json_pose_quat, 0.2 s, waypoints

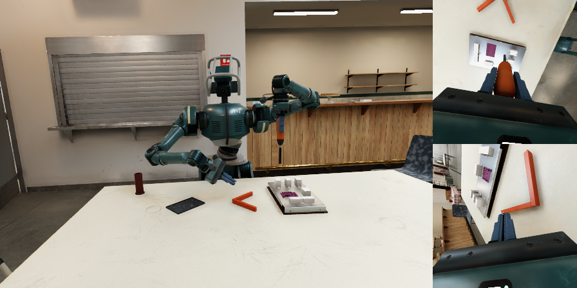R 465 -16 87, 0 81 -59, 50 -51 -70, 2. L 451 208 321, -1 -1 -100, -100 5 0, 34. Base. Camera 1565 -147 467, -98 6 -18, 6 100 -4
{"right": {"position": [0.465, -0.016, 0.087], "rotation": [0.439, -0.861, -0.230, -0.116], "gripper": 0.002}, "left": {"position": [0.451, 0.208, 0.321], "rotation": [0.004, 0.688, -0.726, 0.000], "gripper": 0.034}, "base": [0.000, 0.000, 0.000]}

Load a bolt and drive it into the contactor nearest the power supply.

{"right": {"position": [0.460, 0.022, 0.091], "rotation": [0.474, -0.757, -0.381, -0.239], "gripper": 0.000}, "left": {"position": [0.451, 0.207, 0.322], "gripper": 0.000}}
